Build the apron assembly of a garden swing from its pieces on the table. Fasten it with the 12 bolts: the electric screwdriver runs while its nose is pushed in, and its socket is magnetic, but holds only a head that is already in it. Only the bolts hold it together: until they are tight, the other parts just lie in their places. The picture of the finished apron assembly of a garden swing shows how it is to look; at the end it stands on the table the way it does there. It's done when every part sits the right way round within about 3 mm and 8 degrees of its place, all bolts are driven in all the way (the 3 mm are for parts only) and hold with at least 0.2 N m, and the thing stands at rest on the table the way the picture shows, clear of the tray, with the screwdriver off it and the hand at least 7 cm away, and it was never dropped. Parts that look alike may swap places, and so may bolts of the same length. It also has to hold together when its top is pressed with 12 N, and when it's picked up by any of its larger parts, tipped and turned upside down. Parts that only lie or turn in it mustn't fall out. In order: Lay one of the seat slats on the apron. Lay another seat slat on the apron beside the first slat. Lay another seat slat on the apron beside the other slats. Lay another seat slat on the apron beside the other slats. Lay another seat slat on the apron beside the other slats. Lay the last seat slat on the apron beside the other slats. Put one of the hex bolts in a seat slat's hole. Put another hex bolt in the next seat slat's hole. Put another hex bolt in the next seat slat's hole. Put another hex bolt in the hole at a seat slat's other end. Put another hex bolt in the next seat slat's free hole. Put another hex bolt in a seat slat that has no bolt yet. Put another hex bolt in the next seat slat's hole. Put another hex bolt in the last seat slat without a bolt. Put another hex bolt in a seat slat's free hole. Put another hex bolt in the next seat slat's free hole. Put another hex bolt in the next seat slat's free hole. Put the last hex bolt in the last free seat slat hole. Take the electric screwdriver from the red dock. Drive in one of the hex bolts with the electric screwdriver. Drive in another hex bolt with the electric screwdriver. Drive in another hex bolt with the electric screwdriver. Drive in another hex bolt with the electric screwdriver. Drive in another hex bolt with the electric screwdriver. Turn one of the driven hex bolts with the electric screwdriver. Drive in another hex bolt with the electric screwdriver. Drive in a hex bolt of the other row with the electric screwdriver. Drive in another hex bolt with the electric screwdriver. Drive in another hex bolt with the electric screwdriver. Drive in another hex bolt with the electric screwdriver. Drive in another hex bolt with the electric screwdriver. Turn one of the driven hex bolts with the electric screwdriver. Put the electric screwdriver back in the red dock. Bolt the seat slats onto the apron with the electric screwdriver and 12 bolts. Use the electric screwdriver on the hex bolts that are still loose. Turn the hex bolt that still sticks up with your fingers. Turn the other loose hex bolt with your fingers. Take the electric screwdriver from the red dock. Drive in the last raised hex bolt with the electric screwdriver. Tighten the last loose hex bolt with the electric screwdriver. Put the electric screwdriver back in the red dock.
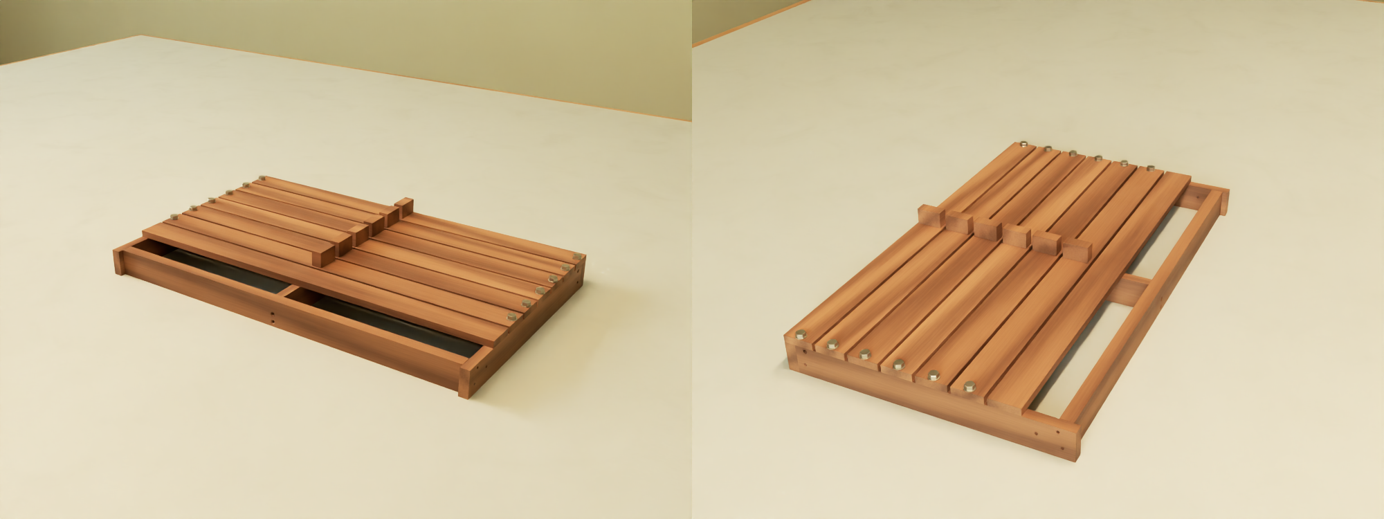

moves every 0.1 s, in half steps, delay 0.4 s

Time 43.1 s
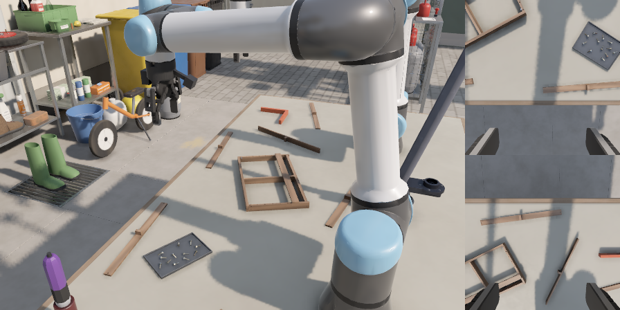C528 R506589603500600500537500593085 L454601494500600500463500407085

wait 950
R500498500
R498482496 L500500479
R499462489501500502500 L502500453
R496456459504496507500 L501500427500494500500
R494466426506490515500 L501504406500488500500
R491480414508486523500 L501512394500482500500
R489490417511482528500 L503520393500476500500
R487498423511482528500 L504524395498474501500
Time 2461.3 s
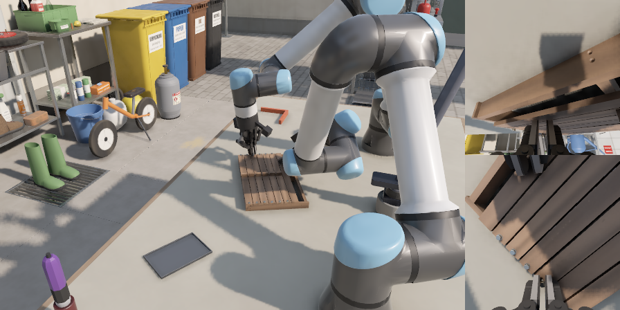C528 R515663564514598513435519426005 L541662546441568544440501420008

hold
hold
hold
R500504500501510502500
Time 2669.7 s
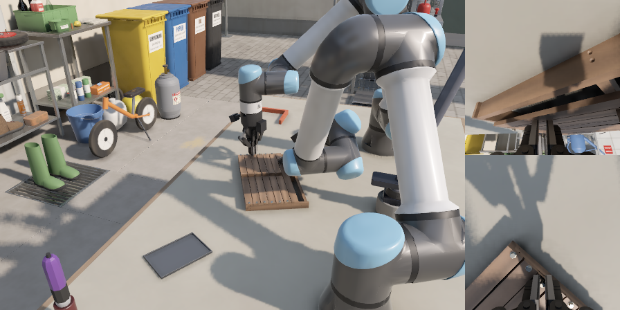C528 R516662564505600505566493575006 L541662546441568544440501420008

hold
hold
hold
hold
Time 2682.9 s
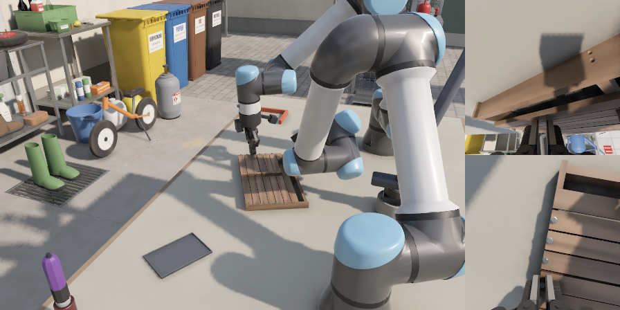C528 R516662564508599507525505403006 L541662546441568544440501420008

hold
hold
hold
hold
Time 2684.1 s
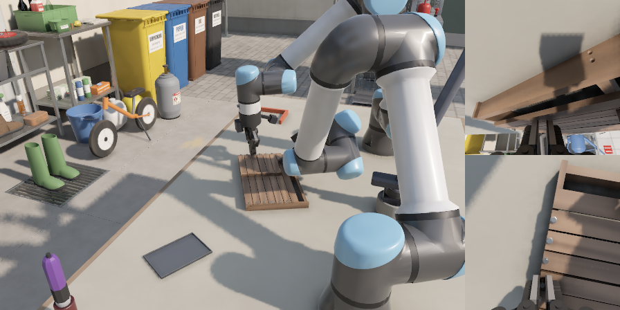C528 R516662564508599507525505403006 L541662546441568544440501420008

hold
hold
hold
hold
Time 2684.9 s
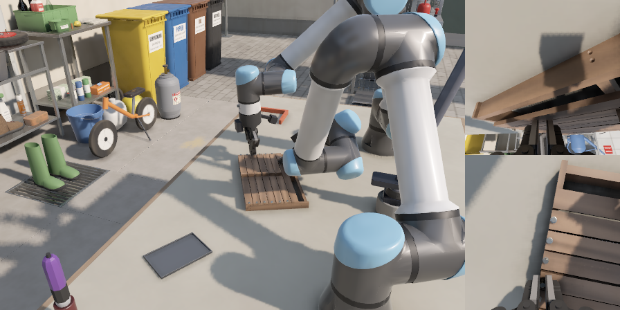C528 R516662564508599507525505403006 L541662546441568544440501420008

hold
hold
hold
hold
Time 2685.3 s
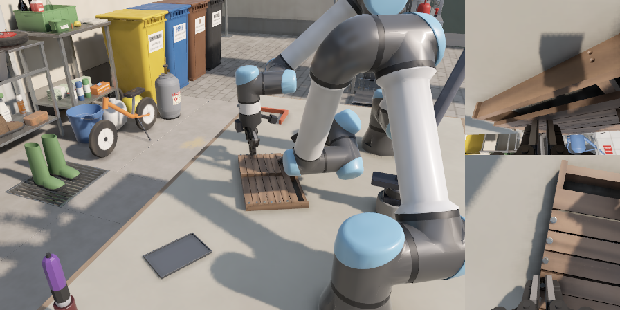C528 R516662564508599507525505403006 L541662546441568544440501420008

hold
hold
hold
hold
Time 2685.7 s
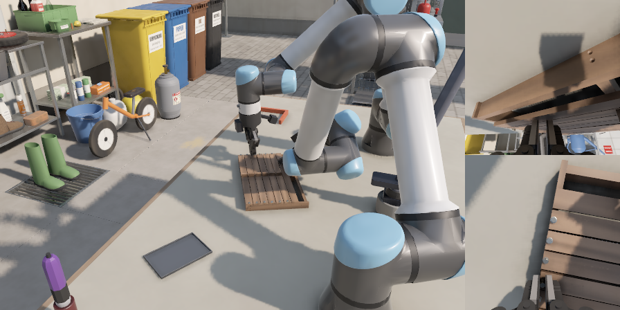C528 R516662564508599507525505403006 L541662546441568544440501420008

hold
hold
hold
hold
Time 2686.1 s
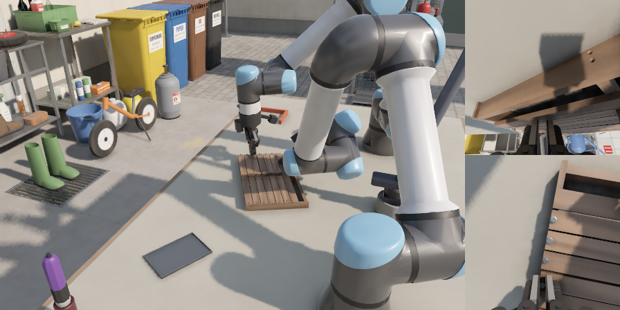C528 R516662564508599507525505403006 L541662546441568544440501420008

hold
hold
hold
hold
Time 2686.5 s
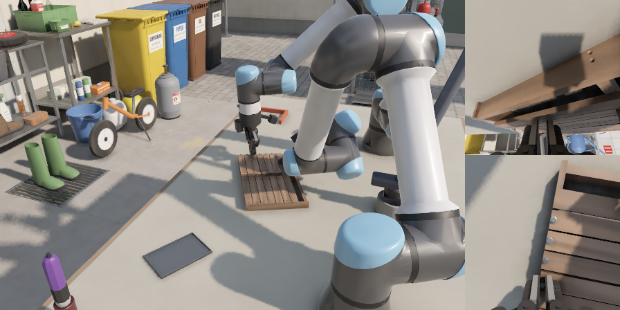C528 R516662564508599507525505403006 L541662546441568544440501420008

hold
hold
hold
hold
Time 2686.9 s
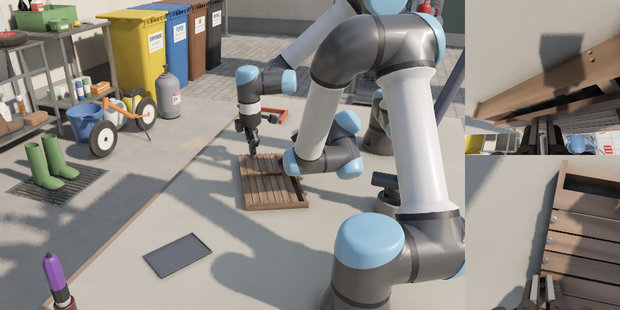C528 R516662564508599507525505403006 L541662546441568544440501420008

hold
hold
hold
hold
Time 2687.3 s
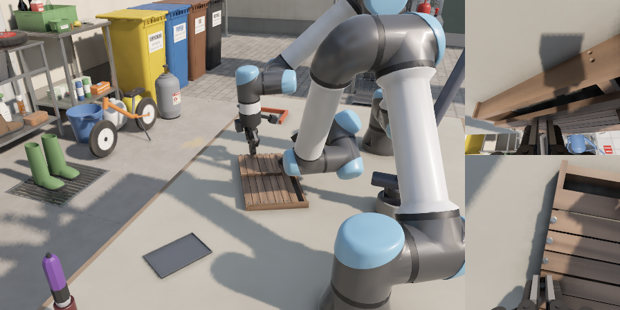C528 R516662564508599507525505403006 L541662546441568544440501420008

hold
hold
hold
hold
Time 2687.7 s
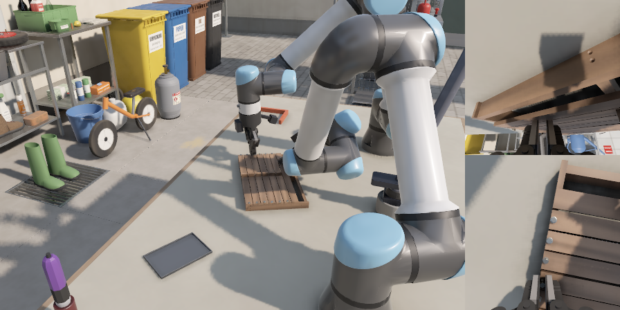C528 R516662564508599507525505403006 L541662546441568544440501420008

hold
hold
hold
hold
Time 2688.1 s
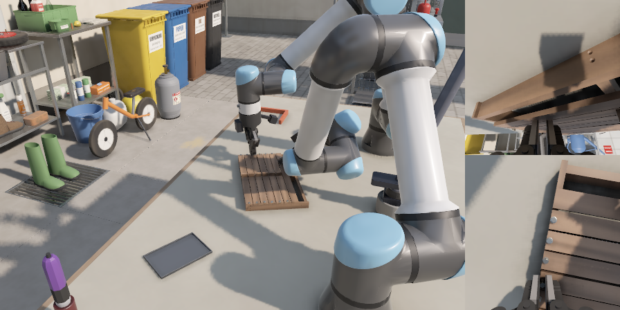C528 R516662564508599507525505403006 L541662546441568544440501420008

hold
hold
hold
hold
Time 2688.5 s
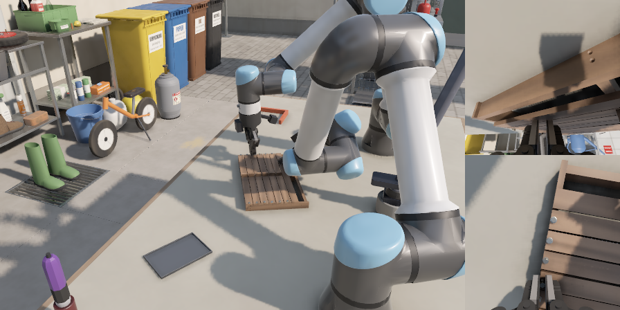C528 R516662564508599507525505403006 L541662546441568544440501420008

hold
hold
hold
hold
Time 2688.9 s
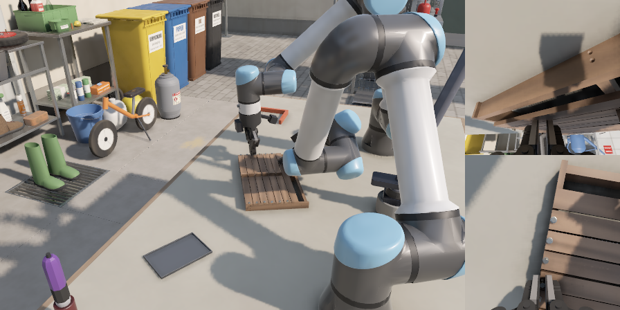C528 R516662564508599507525505403006 L541662546441568544440501420008

hold
hold
hold
hold
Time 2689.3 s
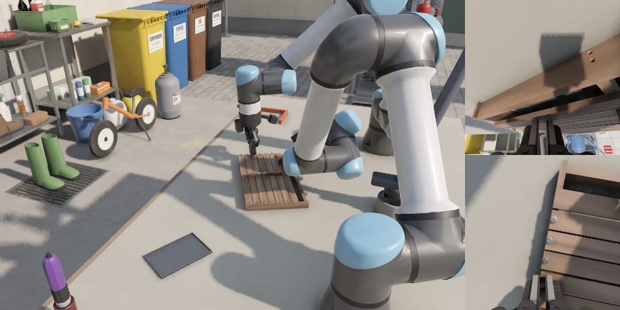C528 R516662564508599507525505403006 L541662546441568544440501420008

hold
hold
hold
hold
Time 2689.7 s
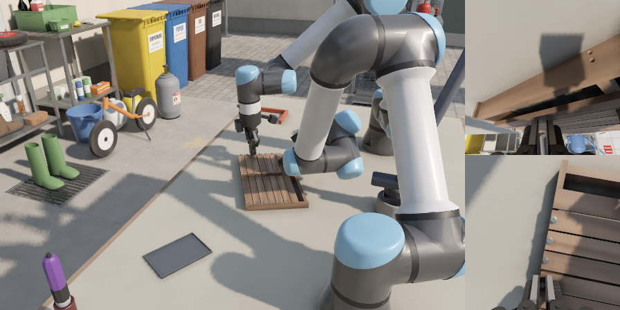C528 R516662564508599507525505403006 L541662546441568544440501420008

hold
hold
hold
hold
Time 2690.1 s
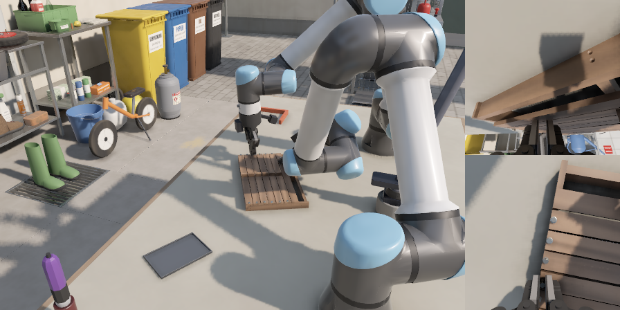C528 R516662564508599507525505403006 L541662546441568544440501420008

hold
hold
hold
hold
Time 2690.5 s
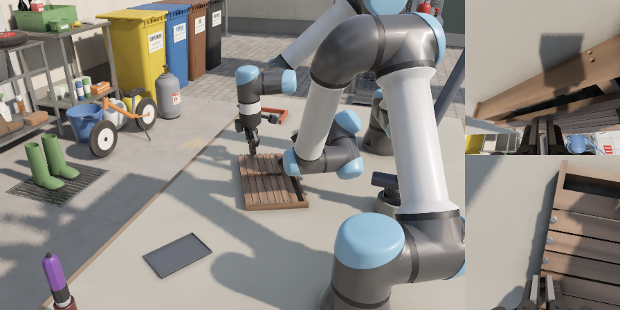C528 R516662564508599507525505403006 L541662546441568544440501420008

hold
hold
hold
hold
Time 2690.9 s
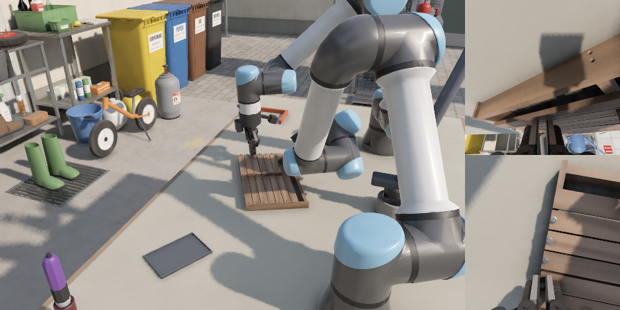C528 R516662564508599507525505403006 L541662546441568544440501420008

hold
hold
hold
hold
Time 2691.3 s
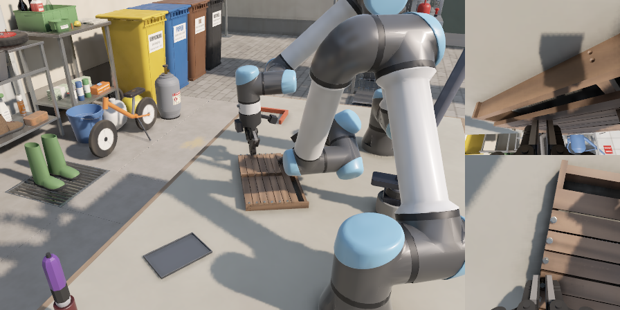C528 R516662564508599507525505403006 L541662546441568544440501420008

hold
hold
hold
hold
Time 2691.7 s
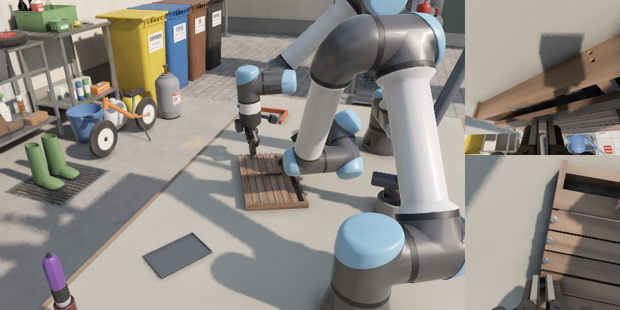C528 R516662564508599507525505403006 L541662546441568544440501420008

hold
hold
hold
hold
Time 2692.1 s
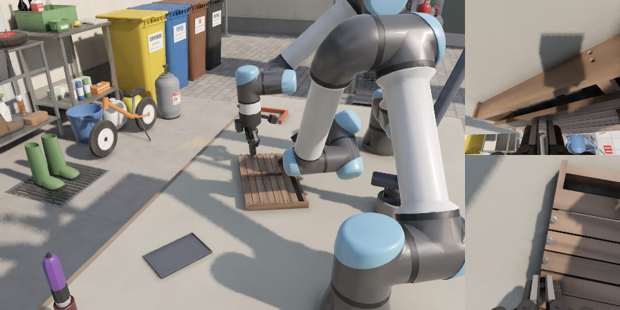C528 R516662564508599507525505403006 L541662546441568544440501420008

hold
hold
hold
hold
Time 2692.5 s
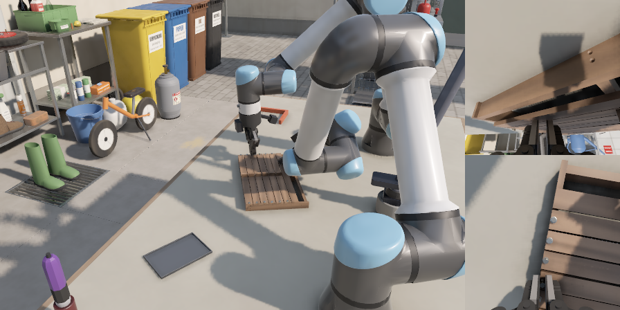C528 R516662564508599507525505403006 L541662546441568544440501420008

hold
hold
hold
hold
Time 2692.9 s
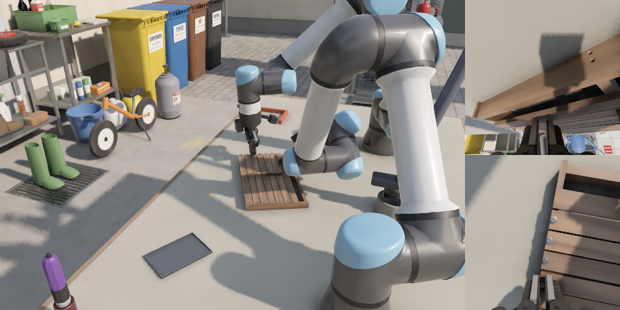C528 R516662564508599507525505403006 L541662546441568544440501420008

hold
hold
hold
hold
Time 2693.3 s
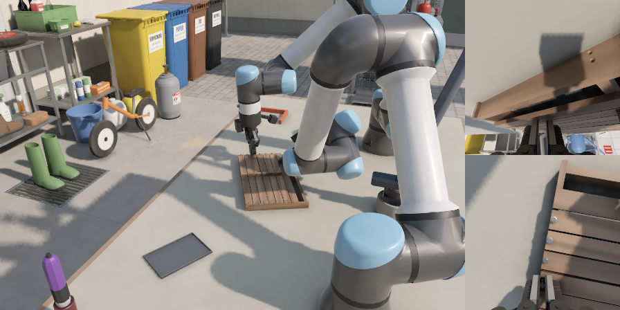C528 R516662564508599507525505403006 L541662546441568544440501420008

hold
hold
hold
hold
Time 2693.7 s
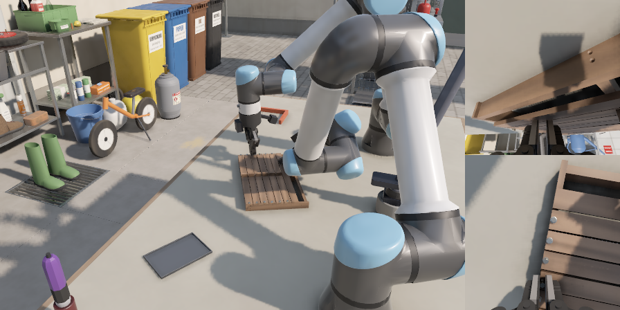C528 R516662564508599507525505403006 L541662546441568544440501420008

hold
hold
hold
hold
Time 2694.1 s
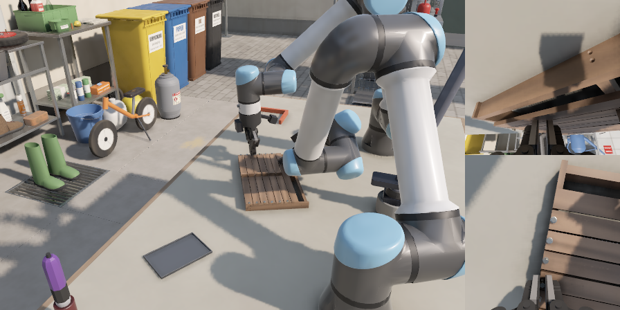C528 R516662564508599507525505403006 L541662546441568544440501420008

hold
hold
hold
hold
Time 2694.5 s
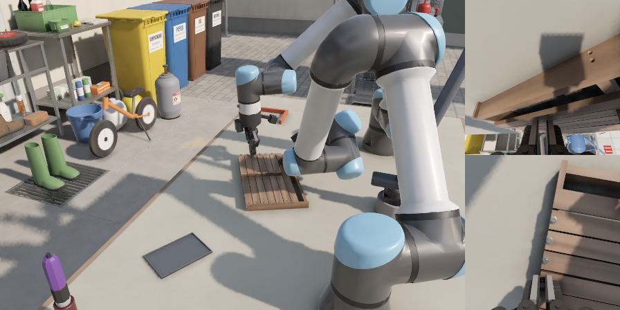C528 R516662564508599507525505403006 L541662546441568544440501420008

hold
hold
hold
hold
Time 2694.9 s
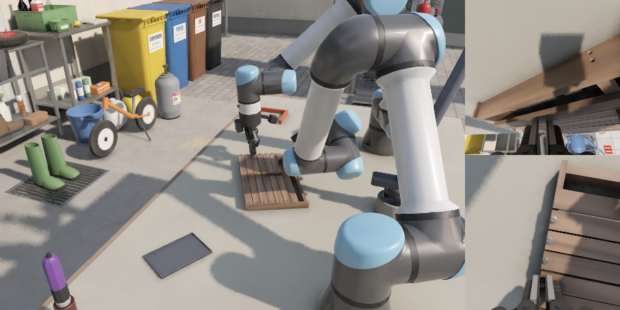C528 R516662564508599507525505403006 L541662546441568544440501420008

hold
hold
hold
hold
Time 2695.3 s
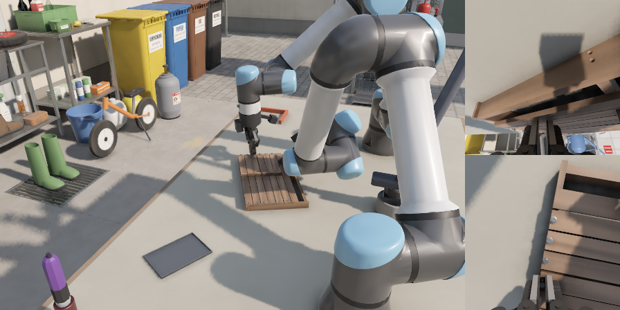C528 R516662564508599507525505403006 L541662546441568544440501420008

hold
hold
hold
hold
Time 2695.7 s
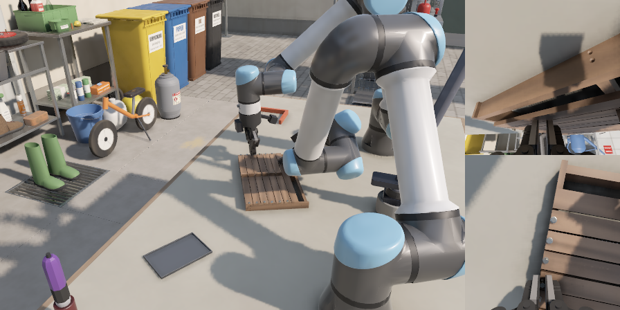C528 R516662564508599507525505403006 L541662546441568544440501420008

hold
hold
hold
hold
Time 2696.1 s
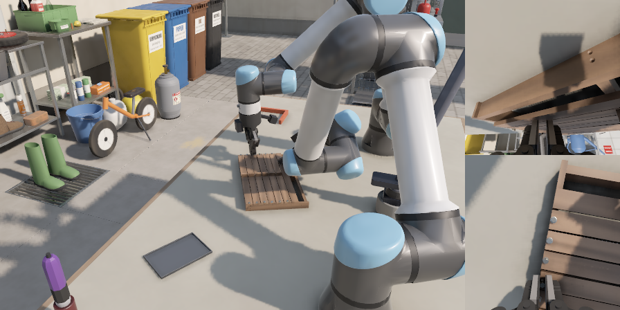C528 R516662564508599507525505403006 L541662546441568544440501420008

hold
hold
hold
hold
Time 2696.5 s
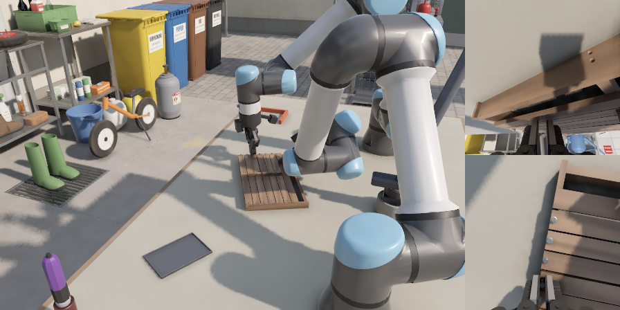C528 R516662564508599507525505403006 L541662546441568544440501420008

hold
hold
hold
hold
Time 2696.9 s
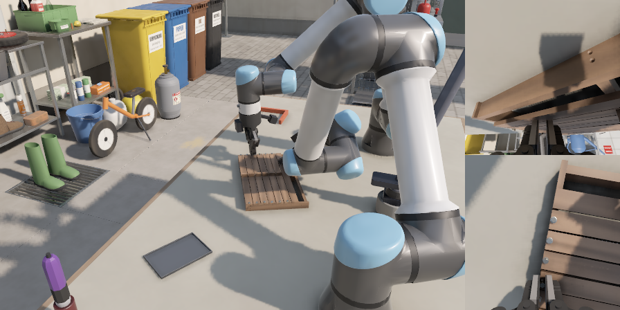C528 R516662564508599507525505403006 L541662546441568544440501420008

hold
hold
hold
hold
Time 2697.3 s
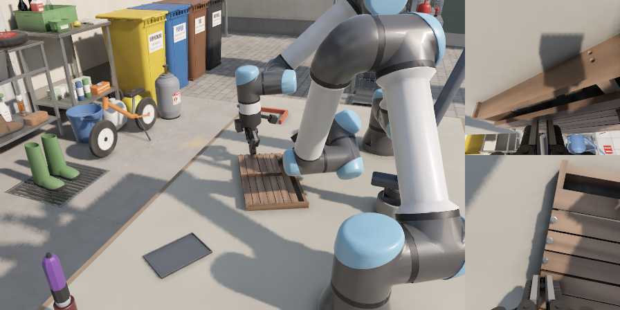C528 R516662564508599507525505403006 L541662546441568544440501420008

hold
hold
hold
hold
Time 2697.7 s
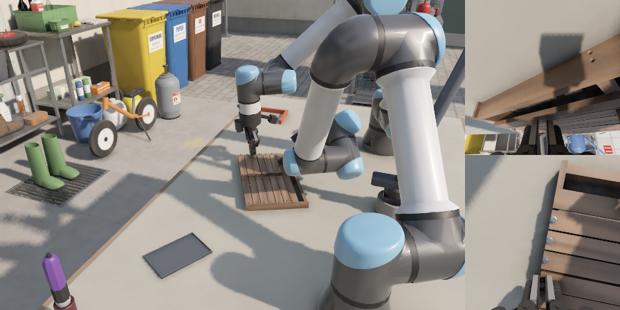C528 R516662564508599507525505403006 L541662546441568544440501420008

hold
hold
hold
hold
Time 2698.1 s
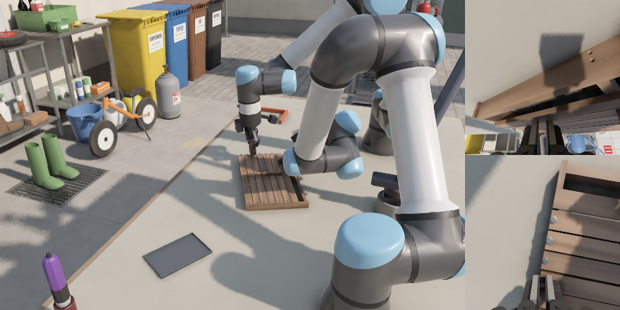C528 R516662564508599507525505403006 L541662546441568544440501420008

hold
hold
hold
hold
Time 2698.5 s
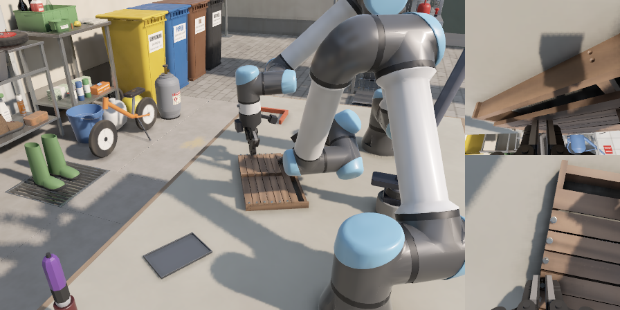C528 R516662564508599507525505403006 L541662546441568544440501420008

hold
hold
hold
hold
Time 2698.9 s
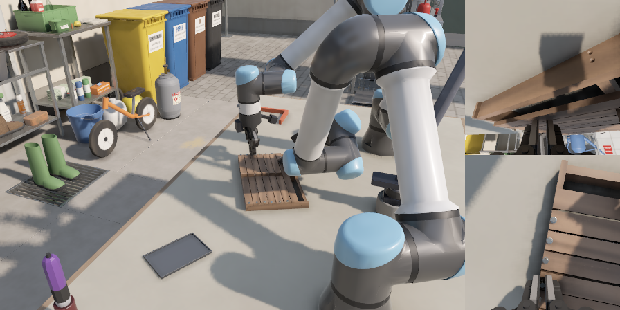C528 R516662564508599507525505403006 L541662546441568544440501420008

hold
hold
hold
hold
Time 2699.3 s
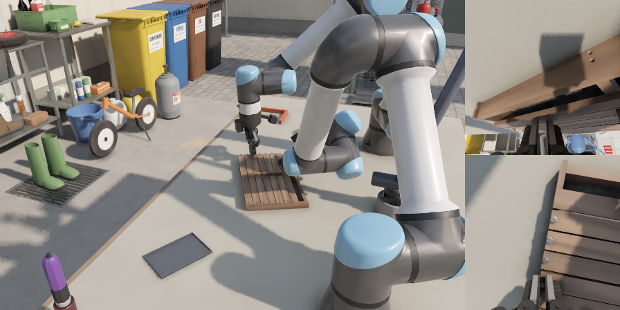C528 R516662564508599507525505403006 L541662546441568544440501420008

hold
hold
hold
hold
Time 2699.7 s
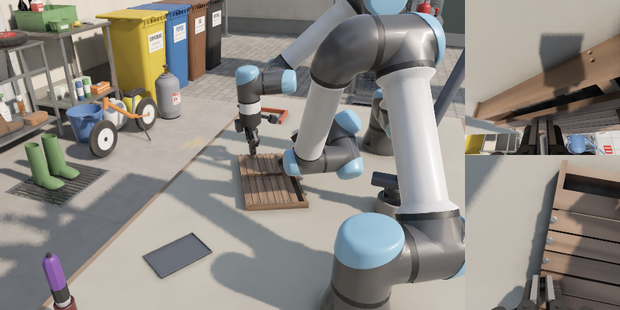C528 R516662564508599507525505403006 L541662546441568544440501420008

hold
hold
hold
hold
